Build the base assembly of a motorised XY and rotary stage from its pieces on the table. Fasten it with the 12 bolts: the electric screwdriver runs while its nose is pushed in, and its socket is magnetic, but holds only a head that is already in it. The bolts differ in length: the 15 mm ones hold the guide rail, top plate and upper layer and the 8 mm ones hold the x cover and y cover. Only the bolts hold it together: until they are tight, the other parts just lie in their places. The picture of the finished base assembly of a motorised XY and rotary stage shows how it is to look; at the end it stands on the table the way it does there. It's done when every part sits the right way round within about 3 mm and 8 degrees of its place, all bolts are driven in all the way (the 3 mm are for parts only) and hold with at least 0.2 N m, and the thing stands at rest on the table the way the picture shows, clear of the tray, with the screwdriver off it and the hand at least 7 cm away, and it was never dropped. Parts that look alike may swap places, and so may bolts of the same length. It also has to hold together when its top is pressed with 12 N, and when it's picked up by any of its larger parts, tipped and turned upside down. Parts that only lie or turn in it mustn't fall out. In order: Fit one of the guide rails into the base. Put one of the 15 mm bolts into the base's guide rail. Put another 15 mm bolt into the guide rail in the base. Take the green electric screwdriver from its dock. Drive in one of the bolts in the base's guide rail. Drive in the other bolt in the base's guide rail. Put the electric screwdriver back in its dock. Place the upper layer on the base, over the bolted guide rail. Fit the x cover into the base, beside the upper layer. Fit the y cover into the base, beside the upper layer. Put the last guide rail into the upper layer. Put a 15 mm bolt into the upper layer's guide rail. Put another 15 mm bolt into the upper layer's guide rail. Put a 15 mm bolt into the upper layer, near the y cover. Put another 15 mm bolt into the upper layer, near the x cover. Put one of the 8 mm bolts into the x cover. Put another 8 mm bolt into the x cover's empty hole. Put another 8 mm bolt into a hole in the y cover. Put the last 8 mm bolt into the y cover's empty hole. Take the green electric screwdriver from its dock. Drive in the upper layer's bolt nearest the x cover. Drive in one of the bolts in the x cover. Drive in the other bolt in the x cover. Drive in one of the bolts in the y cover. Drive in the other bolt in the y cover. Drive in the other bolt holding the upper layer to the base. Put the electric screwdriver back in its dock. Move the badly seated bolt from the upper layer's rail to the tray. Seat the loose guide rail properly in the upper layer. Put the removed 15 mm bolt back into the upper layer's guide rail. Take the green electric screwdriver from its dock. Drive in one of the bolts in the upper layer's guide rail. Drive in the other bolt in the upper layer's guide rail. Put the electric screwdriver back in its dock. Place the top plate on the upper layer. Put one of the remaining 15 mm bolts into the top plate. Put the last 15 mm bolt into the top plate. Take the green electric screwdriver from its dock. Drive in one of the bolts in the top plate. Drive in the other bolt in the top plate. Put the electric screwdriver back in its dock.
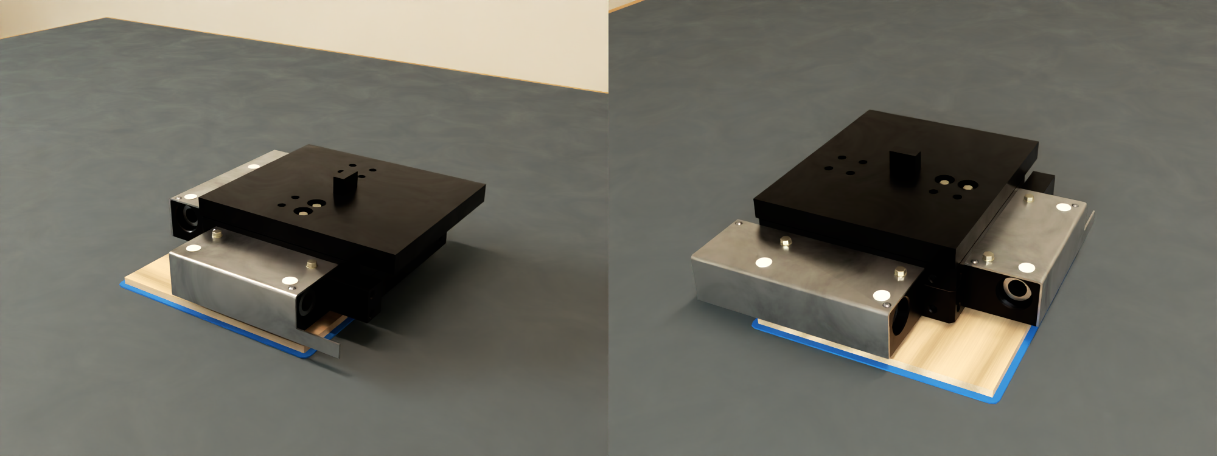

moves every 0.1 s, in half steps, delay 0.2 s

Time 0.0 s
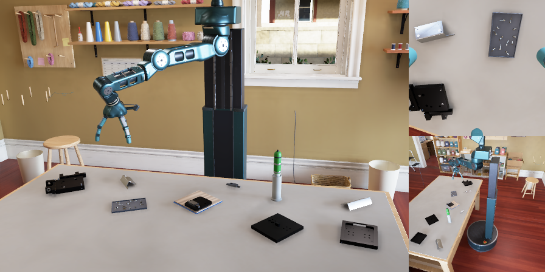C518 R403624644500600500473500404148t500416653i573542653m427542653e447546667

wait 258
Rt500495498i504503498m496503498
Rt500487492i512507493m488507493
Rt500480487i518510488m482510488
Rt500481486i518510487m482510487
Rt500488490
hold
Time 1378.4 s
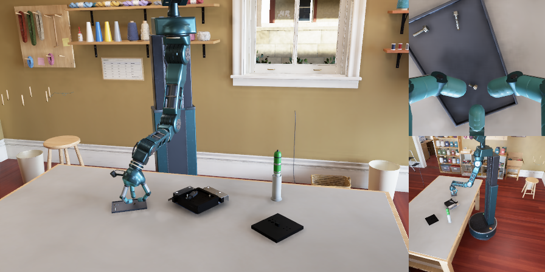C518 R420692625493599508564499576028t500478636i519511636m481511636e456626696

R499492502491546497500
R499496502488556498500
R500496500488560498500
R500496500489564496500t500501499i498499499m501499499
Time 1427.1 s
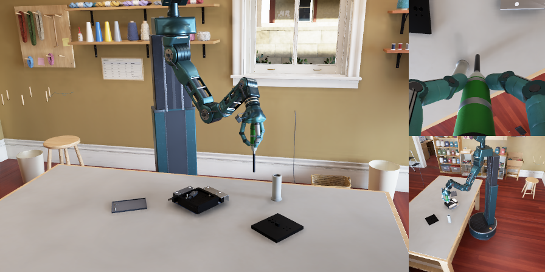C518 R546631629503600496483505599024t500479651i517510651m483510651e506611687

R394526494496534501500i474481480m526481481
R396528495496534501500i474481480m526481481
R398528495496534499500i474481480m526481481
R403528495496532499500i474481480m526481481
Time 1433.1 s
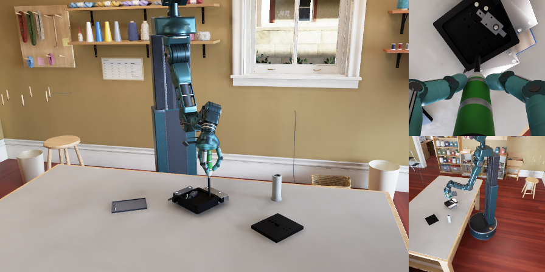C518 R501654621502600498534501594024t500479651i517510651m483510651e482624694

R499512502i475481481m524480481
Ri475481482m524480482
Ri475481482m524480482
R500510500i475481482m524480482
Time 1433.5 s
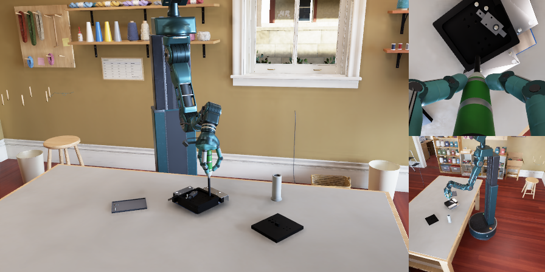C518 R501655621502600498534501594024t500479651i517510651m483510651e481624694

R500512500i476481482m524480482
Ri476481482m524480482
Ri475481482m524480482
R500512500i476481482m524480482
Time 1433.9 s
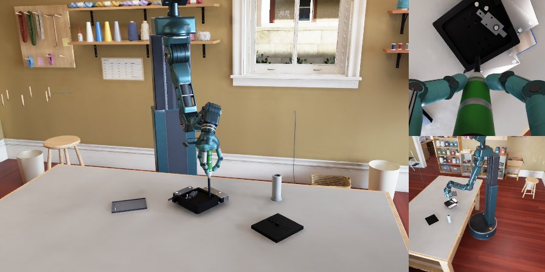C518 R501655621502600498534501594024t500479651i517510651m483510651e481624694

R500514500i476481482m524480482
Ri476481482m524480482
Ri476481482m524480482
Ri476481482m524480482
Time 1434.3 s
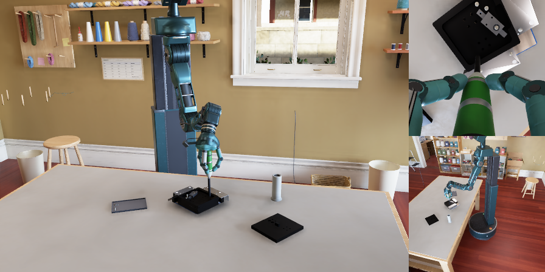C518 R501655621502600498534501594024t500479651i517510651m483510651e481624694

Ri476481482m524480482
Ri476481482m524480482
R499512502i476481482m524480482
Ri476481482m524480482
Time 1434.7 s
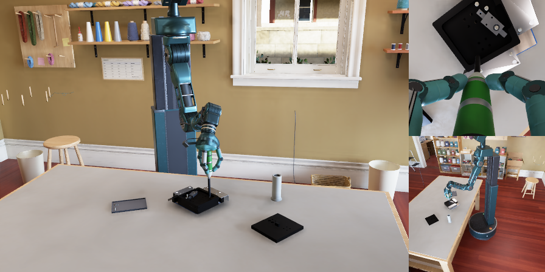C518 R501655621502600498534501594024t500479651i517510651m483510651e481624694

R499514502i476481482m524480482
Ri476481482m524480482
Ri476481482m524480482
Ri476481482m524480482
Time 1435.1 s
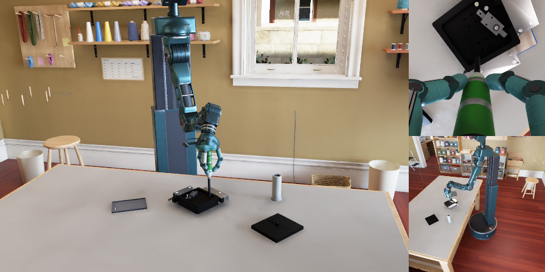C518 R501656621502600498534502594024t500479651i517510651m483510651e481624694

Ri476481482m524480482
Ri476481482m524480482
R500514500i476481482m524480482
Ri476481482m524480482
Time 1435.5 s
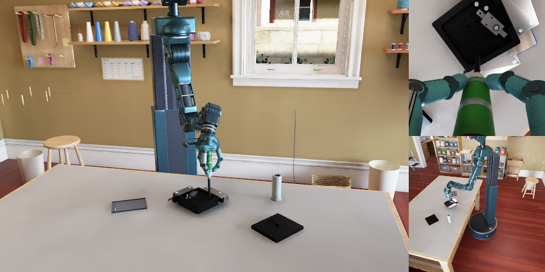C518 R501656621502600498534502594024t500479651i517510651m483510651e481624694

Ri476481482m524480482
Ri476481482m524480482
Ri476481482m524480482
Ri476481482m524480482
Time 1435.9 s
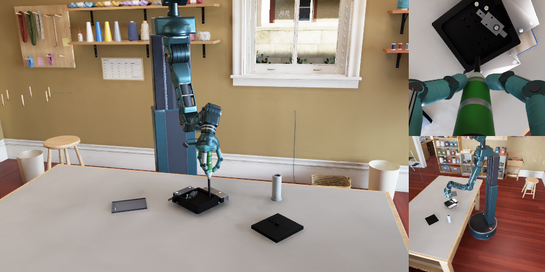C518 R501656621502600498534502594024t500479651i517510651m483510651e481624694

Ri476481482m524480482
Ri476481482m524480482
Ri476481482m524480482
R499512502i476481482m524480482
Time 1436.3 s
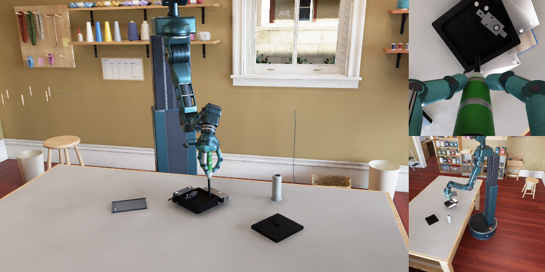C518 R501656621502600498534501594024t500479651i517510651m483510651e481624694

Rt500524486i475480481m524480481
Rt500523487i476480482m524480482
Ri476480482m524480482
R500512500t500524487i476481482m524480482
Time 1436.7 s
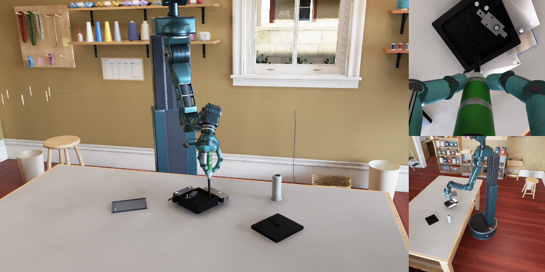C518 R501656621502600498534502594024t500479651i518510651m483510651e481624694

Ri476480482m524480482
Ri476480482m524480482
Ri476480482m524480482
Ri476480482m524480482
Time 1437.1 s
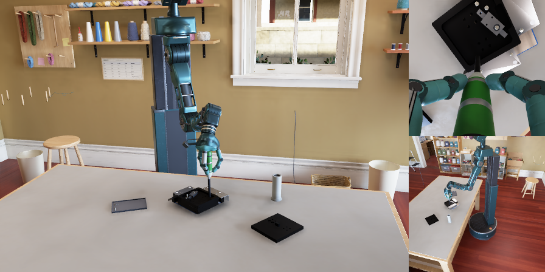C518 R501656621502600498534502594024t500479651i518510651m483510651e481624694

Ri476480482m524480482
Ri476480482m524480482
Ri476480482m524480482
Ri476480482m524480482
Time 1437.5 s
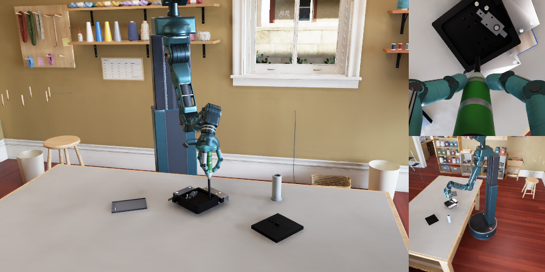C518 R501656621502600498534502594024t500479651i518510651m483510651e481624694

Ri476480482m524480482
Ri476480482m524480482
Ri476480482m524479482
Ri476480482m524479482
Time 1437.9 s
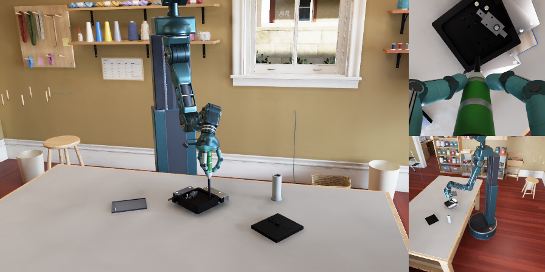C518 R501656621502600498534502594024t500479651i518510651m483510651e481624694

Ri476480482m524479482
Ri476480482m524479482
Ri476480482m524479482
Ri476480482m524479482
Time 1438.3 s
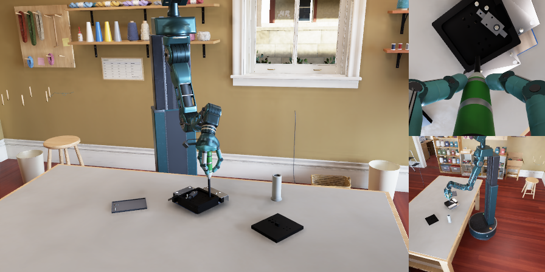C518 R501656621502600498534502594024t500479651i518510651m483510651e481624694

Ri476480482m524479482
Ri476480482m523479482
Ri476480482m523479482
Ri476480482m523479482
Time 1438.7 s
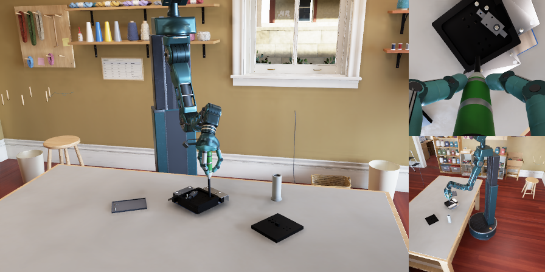C518 R501656621502600498534502594024t500479651i518510651m483510651e481624694

Ri476480482m523479482
Ri476480482m523479482
Ri476480482m523479482
Ri476480482m523479482
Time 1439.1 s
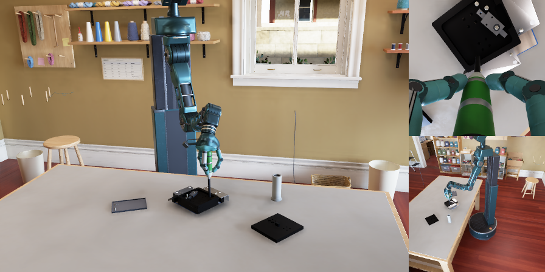C518 R501656621502600498534502594024t500479651i518510651m483510651e481624694

Ri476480482m523479482
Ri476480482m523479482
Ri476480482m523479482
Ri476480482m523479482
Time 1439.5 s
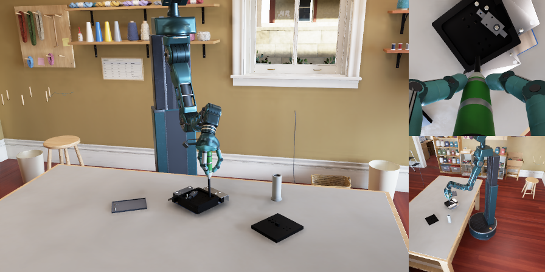C518 R501656621502600498534502594024t500479651i518510651m483510651e481624694

Ri476480482m523479482
Ri476480482m523479482
Ri477480482m523479482
Ri477480482m523479482
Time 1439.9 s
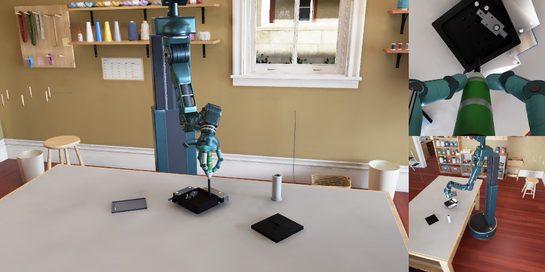C518 R501656621502600498534502594024t500479651i518510651m483510651e481624694

Ri477480482m523479482
Ri477480482m523479482
Ri477480482m523479482
Ri477480482m523479482
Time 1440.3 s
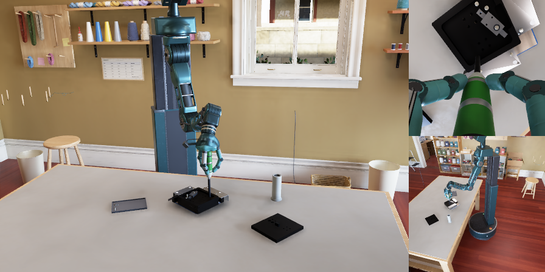C518 R501656621502600498534502594024t500479651i518510651m483510651e481624694

Ri477480482m523479482
Ri477480482m523479482
Ri477480482m523479482
Ri477480482m523479482
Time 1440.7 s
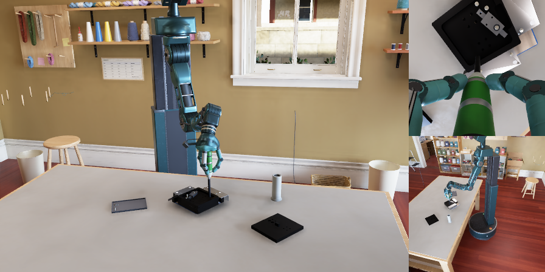C518 R501656621502600498534502594024t500479651i518510651m483510651e481624694

Ri477480482m523479482
Ri477480482m523479482
Ri477480482m523479482
Ri477480482m523479482
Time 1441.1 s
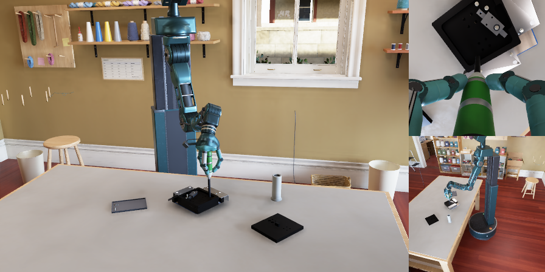C518 R501656621502600498534502594024t500479651i518510651m483510651e481624694

Ri477480482m523479482
Ri477480482m523479482
Ri477480482m523479482
Ri477480482m523479482
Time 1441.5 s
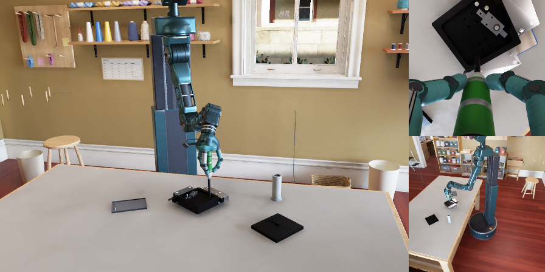C518 R501656621502600498534502594024t500479651i518510651m483510651e481624694

Ri477480482m523479482
Ri477480482m523479482
Ri477480483m523479482
Ri477480483m523479482
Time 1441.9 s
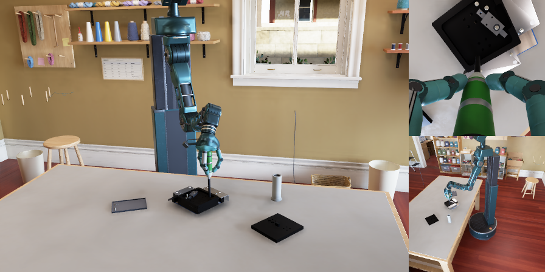C518 R501656621502600498534502594024t500479651i518510651m483510651e481624694

Ri477480482m523479482
Ri477480482m523479482
Ri477480483m523479482
Ri477480483m523479482
